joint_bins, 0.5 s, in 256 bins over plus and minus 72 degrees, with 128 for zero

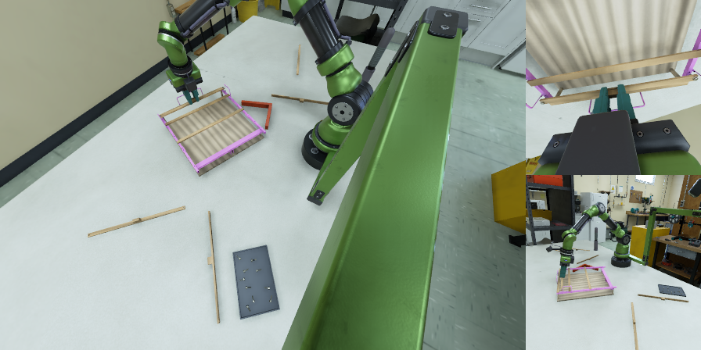R joints 10 43 31 84 -52 61 -140, 527 73 79, 19 -9 -98, 39 92 0, 17. Camera 12 444 528, 23 -41 -88, -87 -49 0

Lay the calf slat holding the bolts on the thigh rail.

128 128 128 130 128 126 130 0
